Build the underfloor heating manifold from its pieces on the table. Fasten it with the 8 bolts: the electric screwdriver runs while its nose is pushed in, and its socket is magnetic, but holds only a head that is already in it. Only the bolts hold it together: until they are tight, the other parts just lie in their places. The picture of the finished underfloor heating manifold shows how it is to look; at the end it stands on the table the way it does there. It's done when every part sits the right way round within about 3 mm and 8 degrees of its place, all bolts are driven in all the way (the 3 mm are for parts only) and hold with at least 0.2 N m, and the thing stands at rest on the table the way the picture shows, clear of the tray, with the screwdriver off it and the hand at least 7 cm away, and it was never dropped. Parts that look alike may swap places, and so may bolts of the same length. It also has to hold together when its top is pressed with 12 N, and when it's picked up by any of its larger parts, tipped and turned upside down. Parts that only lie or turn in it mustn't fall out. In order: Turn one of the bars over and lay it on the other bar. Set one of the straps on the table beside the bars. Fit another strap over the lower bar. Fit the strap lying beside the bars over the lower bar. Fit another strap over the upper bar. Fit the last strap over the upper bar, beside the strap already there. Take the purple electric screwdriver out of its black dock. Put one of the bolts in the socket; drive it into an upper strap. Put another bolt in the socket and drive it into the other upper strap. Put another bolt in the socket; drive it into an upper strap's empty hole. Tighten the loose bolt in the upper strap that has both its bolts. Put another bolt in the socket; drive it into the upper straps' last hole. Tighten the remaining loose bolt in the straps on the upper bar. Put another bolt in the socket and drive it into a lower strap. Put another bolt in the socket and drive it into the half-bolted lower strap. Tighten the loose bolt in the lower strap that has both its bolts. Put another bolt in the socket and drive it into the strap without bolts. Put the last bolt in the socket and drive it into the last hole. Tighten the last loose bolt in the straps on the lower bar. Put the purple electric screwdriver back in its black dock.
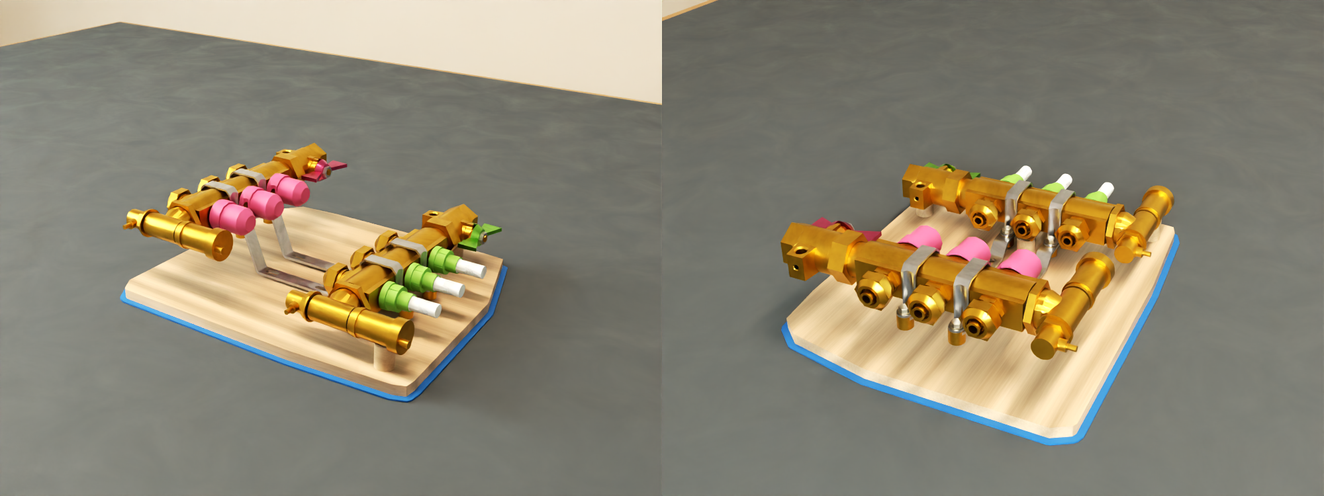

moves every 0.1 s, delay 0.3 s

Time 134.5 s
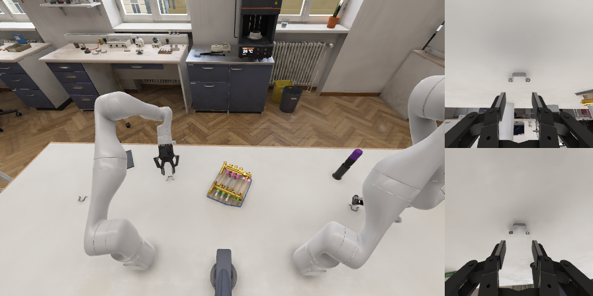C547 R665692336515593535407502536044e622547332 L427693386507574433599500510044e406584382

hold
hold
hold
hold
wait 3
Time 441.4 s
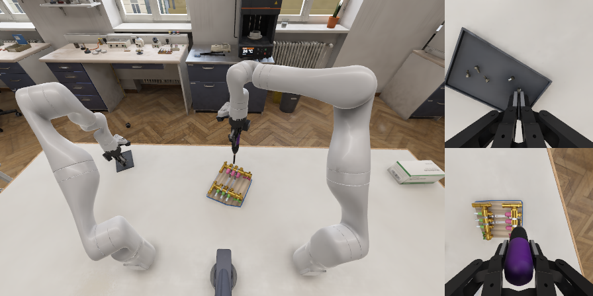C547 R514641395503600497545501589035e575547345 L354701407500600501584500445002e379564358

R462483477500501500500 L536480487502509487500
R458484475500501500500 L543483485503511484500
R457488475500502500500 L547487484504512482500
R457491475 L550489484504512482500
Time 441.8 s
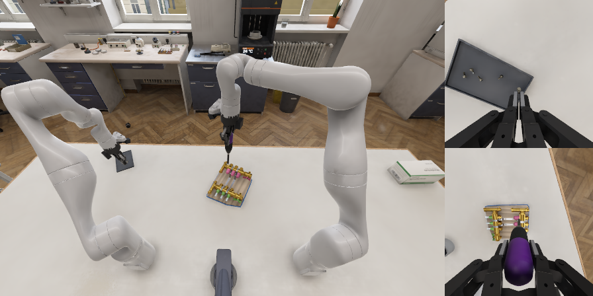C547 R504633389503600497546501589035e569547342 L360693405508600502580494440002e378559352

R460493476500501500500 L550492485505512481500
R464495479500501500500 L550494483506512481500
R472498484 L548496482507511481500
R481499489 L549496483507511482500
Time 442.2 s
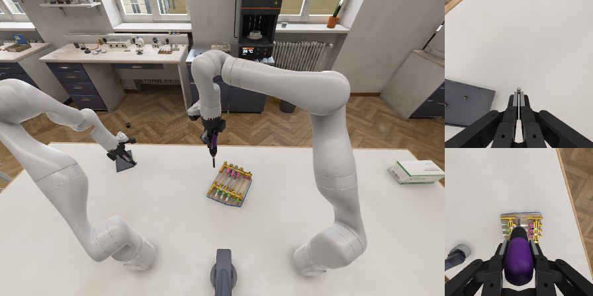C547 R486628378503600497548501588035e556548341 L380687398532595504565481427002e371555342

R489499494 L550496483508510482500
R496500497500501501500 L550496483509510482500
R499499499 L549496483509509483500
L550496483509508483500e471527496
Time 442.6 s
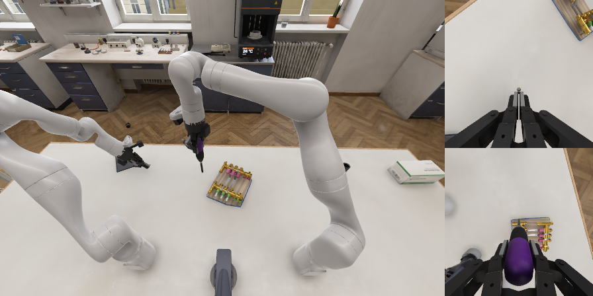C547 R473627371503600497548501588035e547551339 L401684391556583504545474415002e361558336

L551498483510507483500
L550499484510507483500
L550499485510506484500
L550499486511505485500
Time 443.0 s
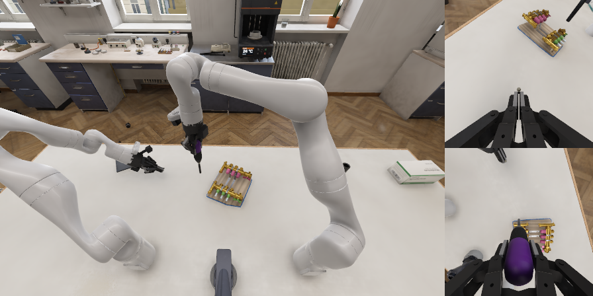C547 R472627370502600497549502587035e546551339 L422683384575566505527477406002e349567333

L551499487511504485500
L552500488510504486500
L550501489509503488500
L545501491507502490500
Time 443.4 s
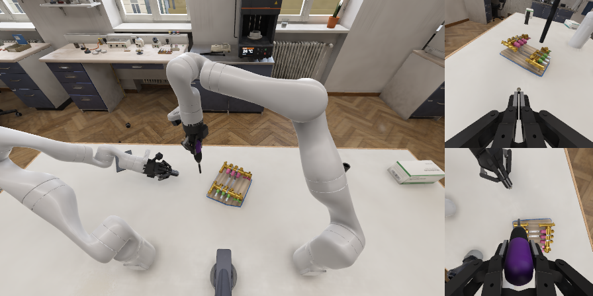C547 R472627370502600497549502587035e546551339 L444682377589546505513487402002e336587335

L534501494505501493500e498549515
L523502497503501496500
L513502498501500498500
hold
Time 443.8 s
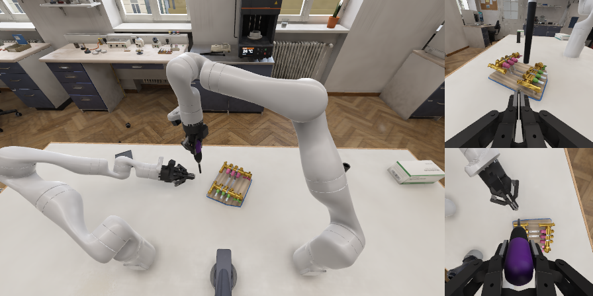C547 R472627370502600497549502587035e546551339 L465682373596529506506498400002e329615341

hold
hold
hold
hold
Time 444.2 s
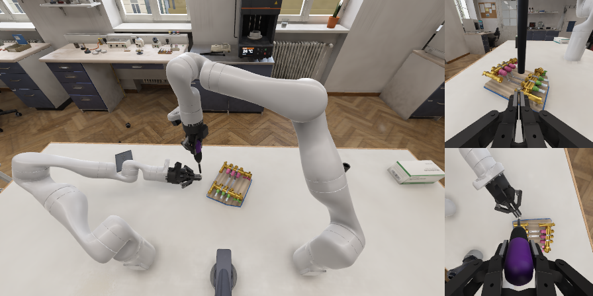C547 R472627370503600497549502587035e546551339 L472682372597525506506501400002e329624344

hold
hold
hold
hold
L501500500
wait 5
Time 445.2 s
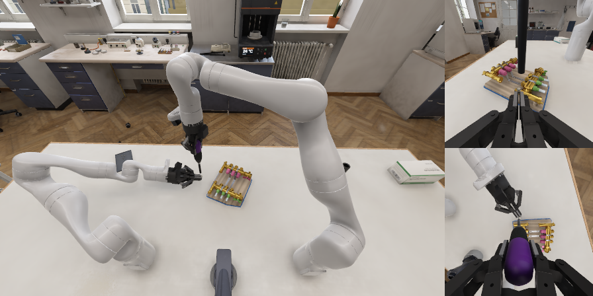C547 R472627370503600497549502587035e546551339 L472682372597525506506501400002e329624344

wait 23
R501501501e502502504
R501504501
R501509501
R500512500
R501512501
R502511501
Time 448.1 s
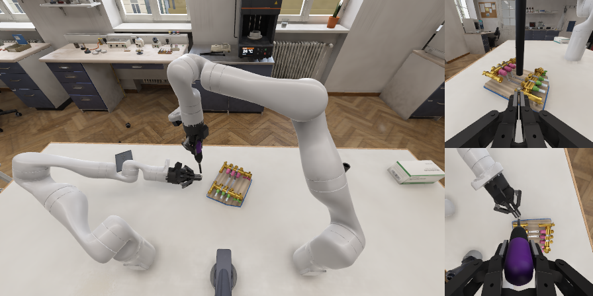C547 R472629371503600497549502587035e547552340 L472682372597525506506501400002e329624344

R501508501
R500505500
R500502500
R500501500
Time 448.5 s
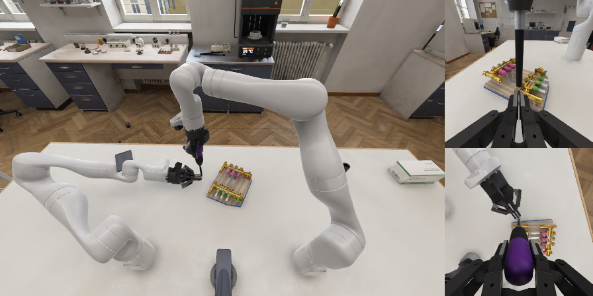C547 R473634371503600497549502587035e548552341 L472682372597525506506501400002e329624344

hold
R500500499
R500499500
R501498500
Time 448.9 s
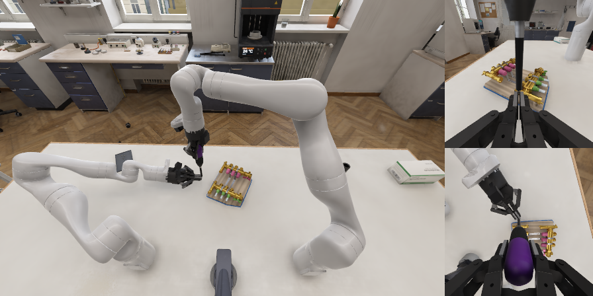C547 R473636371503600497549502587035e548552341 L472682372597525506506501400002e329624344

R501499501
R500499502 L499500500
R499499501
R498499499
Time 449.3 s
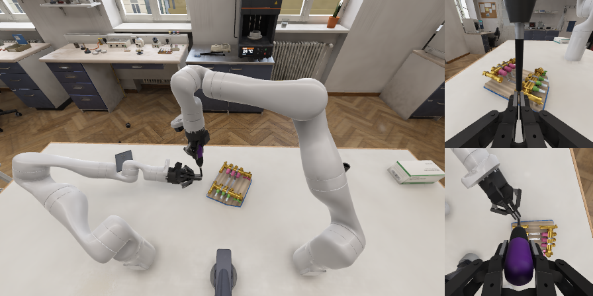C547 R473636371502600497549502587035e548552341 L472682372597525506506501400002e329624344

R499499499
R500500500
hold
hold
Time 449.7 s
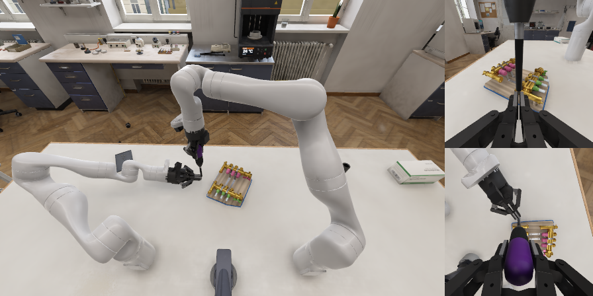C547 R472636371503600497549502587035e548552341 L472682372597525506506501400002e329624344

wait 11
L500500500501500500514
hold
hold
R501499500 L497500500
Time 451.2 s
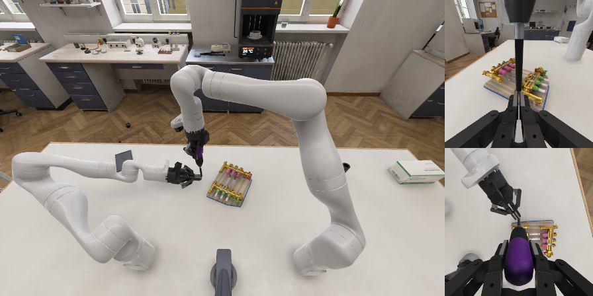C547 R472636371502600497549502587035e547552341 L472683372597525506506501400002e329624344

L493501500500500500487
R501494500 L485501501
R502491501 L477500501499500502500
R509488503 L466500504499500505500
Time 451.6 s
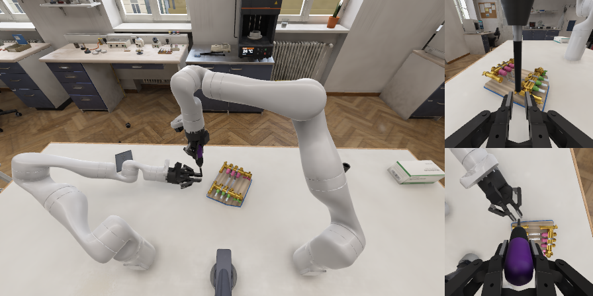C547 R472636371503600497549502587035e547552341 L471682372597525506506501400020e329624344

R519487505500499500500 L460499507499501507500e503450485
R531490509 L455500512499500510500
R540495511500498500500 L454500514498500513500
R547501514 L453500516498500515500
